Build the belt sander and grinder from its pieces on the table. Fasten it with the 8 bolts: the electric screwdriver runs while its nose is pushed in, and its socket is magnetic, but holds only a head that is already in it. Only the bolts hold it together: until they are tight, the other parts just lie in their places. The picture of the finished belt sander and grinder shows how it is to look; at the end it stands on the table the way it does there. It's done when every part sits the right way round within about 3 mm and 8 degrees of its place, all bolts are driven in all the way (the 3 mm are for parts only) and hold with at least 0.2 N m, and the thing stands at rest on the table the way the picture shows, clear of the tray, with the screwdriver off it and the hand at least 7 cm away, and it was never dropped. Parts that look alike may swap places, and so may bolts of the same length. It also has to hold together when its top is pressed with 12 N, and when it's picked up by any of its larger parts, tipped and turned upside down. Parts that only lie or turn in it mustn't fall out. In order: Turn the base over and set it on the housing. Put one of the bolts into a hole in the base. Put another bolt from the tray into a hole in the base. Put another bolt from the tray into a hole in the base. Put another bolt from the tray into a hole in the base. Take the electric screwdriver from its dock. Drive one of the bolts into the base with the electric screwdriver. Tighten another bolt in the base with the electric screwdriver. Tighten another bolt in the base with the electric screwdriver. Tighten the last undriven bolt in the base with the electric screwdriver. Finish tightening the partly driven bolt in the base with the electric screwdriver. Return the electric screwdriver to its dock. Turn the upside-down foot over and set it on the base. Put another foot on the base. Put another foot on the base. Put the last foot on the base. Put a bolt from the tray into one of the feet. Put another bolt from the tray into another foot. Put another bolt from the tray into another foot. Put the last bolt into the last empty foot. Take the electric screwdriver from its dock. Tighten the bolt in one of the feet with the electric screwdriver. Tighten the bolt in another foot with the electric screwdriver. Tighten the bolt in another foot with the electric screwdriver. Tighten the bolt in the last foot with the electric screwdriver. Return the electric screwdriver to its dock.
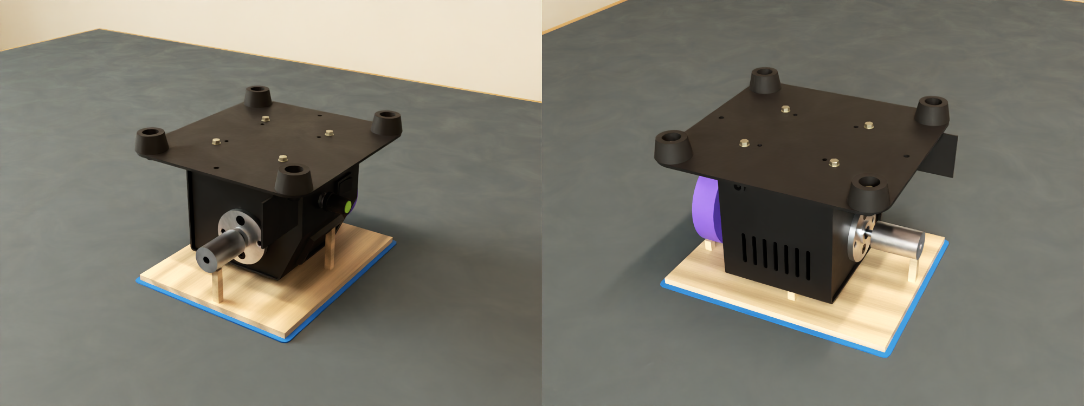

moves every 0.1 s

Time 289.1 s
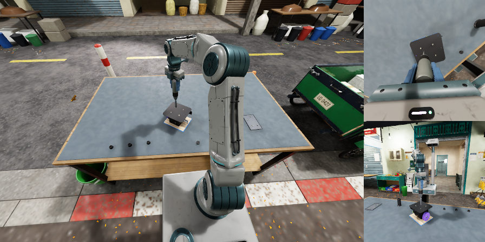C551 R490617406499600499574501433036e530539330

R506497462
R505498468
R505500475
R504502480
R502505489
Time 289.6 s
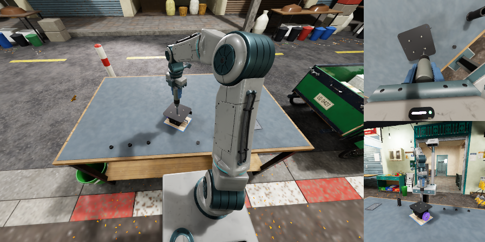C551 R493617391499600500574501433036e532530317

R501506496
R500504500
hold
hold
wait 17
R501500501
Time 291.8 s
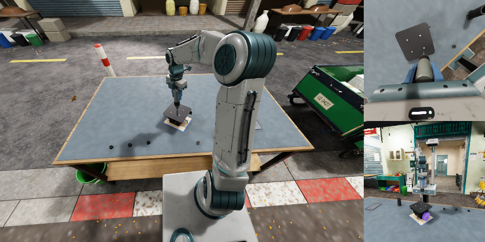C551 R493619390499600499574501433036e532530317

R503501503
R504501504
R504500504
R503499503
R503500503
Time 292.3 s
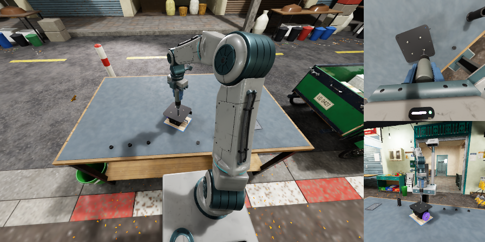C551 R494620392499600499574501433036e533531318

R503500503
R503500503
hold
R502500501
hold
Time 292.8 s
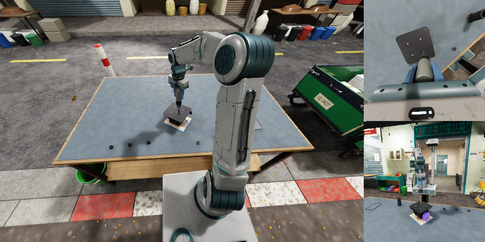C551 R496620393499600499574501433036e533531319

R501500500
R500500500
R500500500
R500501499
R500501499
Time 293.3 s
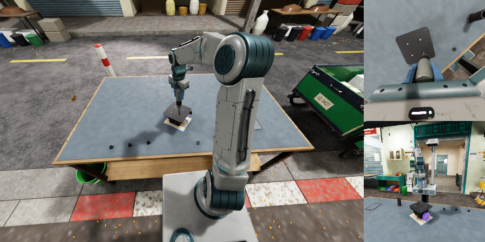C551 R496621393499600499574501433036e533531320

R500499500
hold
hold
hold
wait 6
R500499499
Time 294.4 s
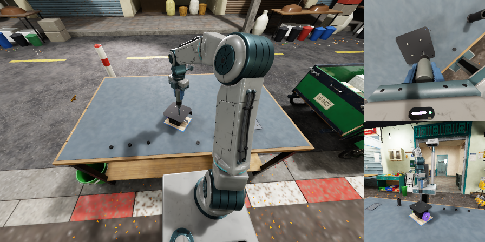C551 R496621393499600499574501433036e533531320

hold
R499499498
hold
R499500498
hold
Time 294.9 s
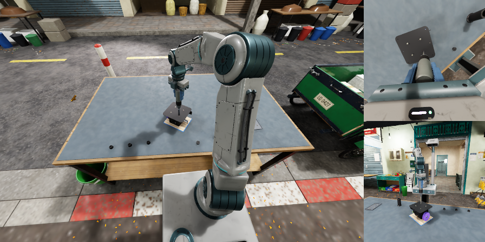C551 R495621392499600500574501433036e533531319

hold
R500500501
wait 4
R500499500
hold
hold
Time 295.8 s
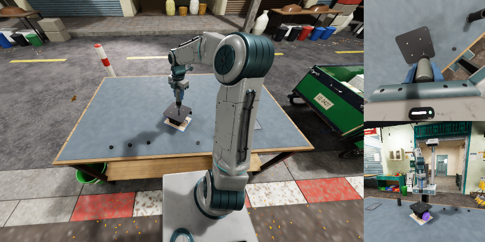C551 R495621393499600499574500433036e533531319

hold
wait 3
R500500500
R499500500
R499500499
hold
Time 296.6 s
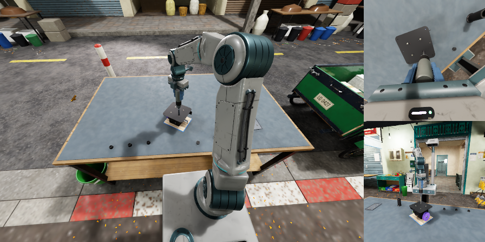C551 R495621392499600500574500433036e533531319

R501501499
hold
R502500500
hold
R501501501
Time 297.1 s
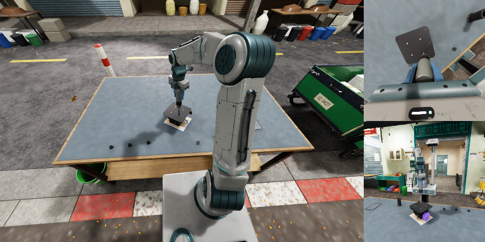C551 R496621392498600500574501433036e533531319

R500500501
hold
R499500501
R499500500
hold
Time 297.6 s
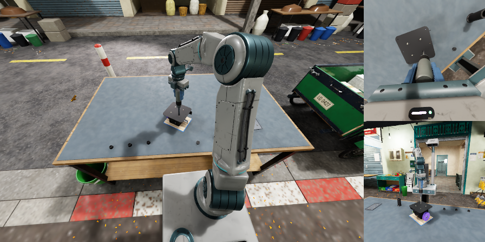C551 R495621393499600499574500433036e533531320

R500500499
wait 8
R500502500
hold
R500503500
hold
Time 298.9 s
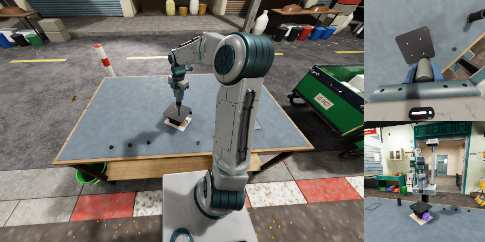C551 R495621393499600500574501433036e533531320

hold
hold
R500503499
hold
hold
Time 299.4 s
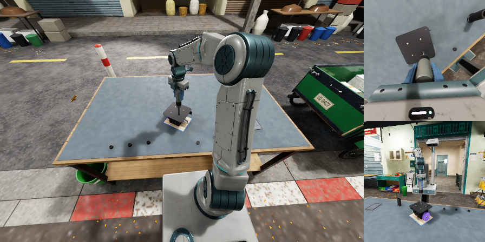C551 R495621393499600500574501433036e533531319

hold
R500503500
hold
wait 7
R500503500
hold
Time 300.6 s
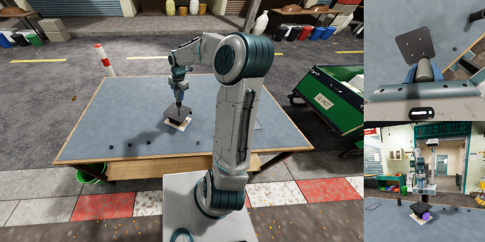C551 R495622393499600500574501433036e533531320

R500503500
R500504500
hold
hold
hold
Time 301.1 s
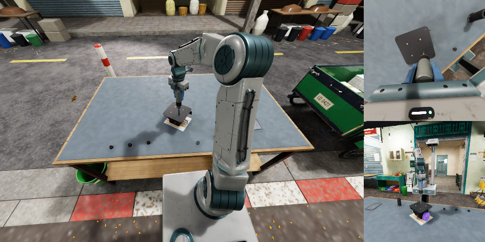C551 R495622393499600500574501433036e533532320

R500504500
hold
hold
R500504500
hold
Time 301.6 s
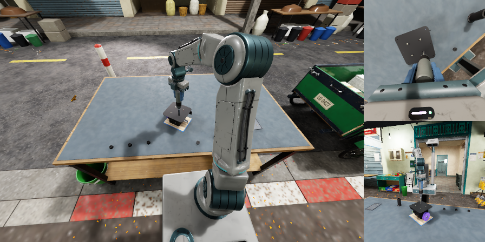C551 R495623393499600500574501433036e533532320

hold
R500504500
hold
hold
R500504500
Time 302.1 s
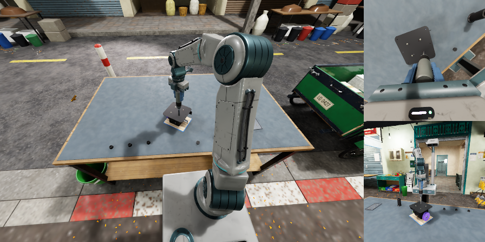C551 R495623393499600500574501433036e533532320

hold
hold
R500505500
hold
R500504500
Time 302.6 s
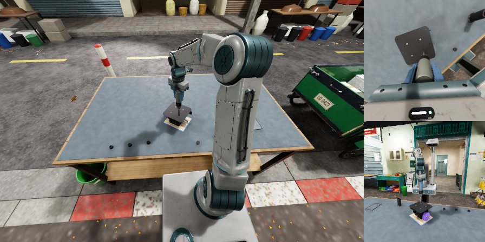C551 R495623393499600500574501433036e533532320

hold
hold
hold
R500504500
hold
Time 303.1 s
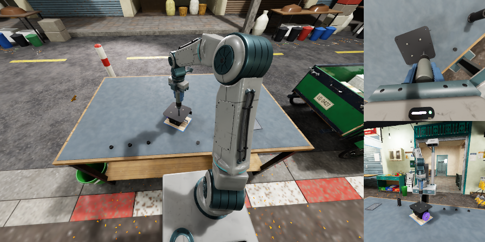C551 R495623393499600500574501433036e533532320

R500505500
hold
R500504500
hold
hold
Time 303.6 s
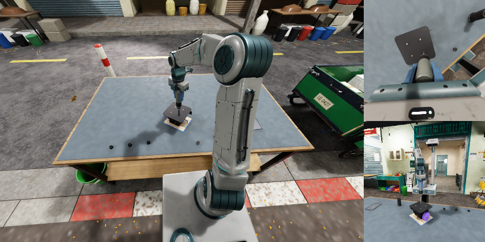C551 R495623393499600500574501433036e533532320

hold
hold
hold
hold
hold
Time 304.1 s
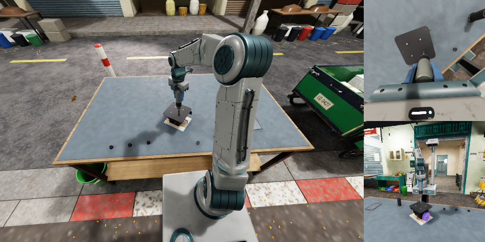C551 R495623393499600500574501433036e533532320

hold
hold
hold
hold
R500504500
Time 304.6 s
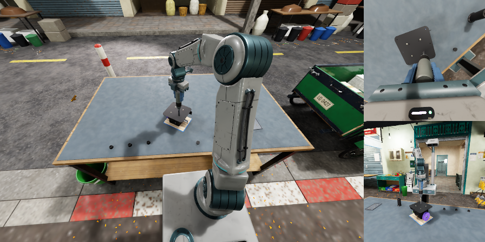C551 R495623393499600500574501433036e533532320

hold
R500504500
hold
R500504500
hold
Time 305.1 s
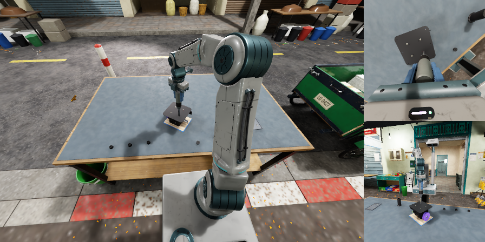C551 R495624393499600500574501433036e533532321

R500504500
hold
hold
R500504500
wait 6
R500502500
R500495500
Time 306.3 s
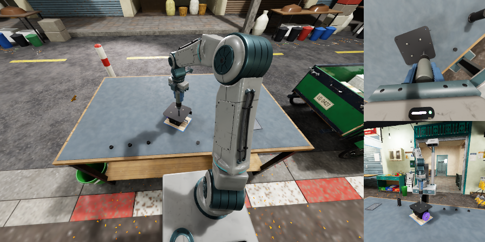C551 R495623393499600500574501433036e533532320

R501488501
R502481503
R506477509
R511486518
R516496525
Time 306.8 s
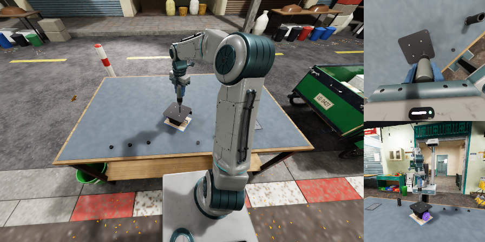C551 R498616397499600499574501433036e534532321

R516500525
R513501520
R508504514
R505507508
R502508503
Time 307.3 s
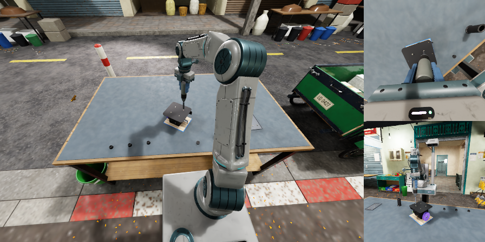C551 R504618406499600499574500433036e536537327

R500506499
hold
hold
hold
R500499500
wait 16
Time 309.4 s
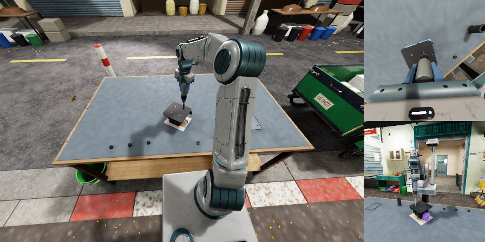C551 R504620406499600499574501433036e536537328

R500502500
R499504500
R499505500
R499505500
R500506499
